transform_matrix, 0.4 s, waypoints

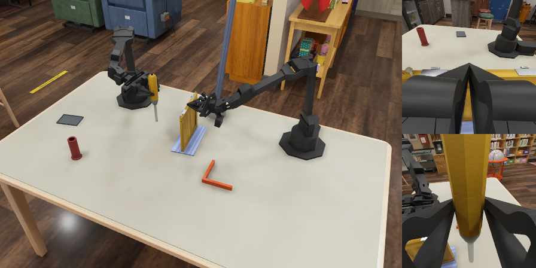R 439 -88 1115, 5 98 -20, 100 -6 -1, 32. L 270 -21 973, 6 -95 -30, -100 -6 0, 0. Camera 1441 582 1843, -71 -33 -62, -43 90 0
right matrix: 0.023 0.998 0.055 0.439 0.202 -0.058 0.978 -0.088 0.979 -0.012 -0.203 1.115; gripper: 0.032
left matrix: 0.015 -0.998 0.058 0.270 -0.302 -0.060 -0.951 -0.021 0.953 -0.003 -0.303 0.973; gripper: 0.000

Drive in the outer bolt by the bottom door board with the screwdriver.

right matrix: -0.010 0.995 -0.100 0.374 0.208 0.100 0.973 -0.033 0.978 -0.011 -0.208 1.124; gripper: 0.028
left matrix: 0.021 -0.998 0.057 0.270 -0.303 -0.061 -0.951 -0.021 0.953 0.003 -0.304 0.973
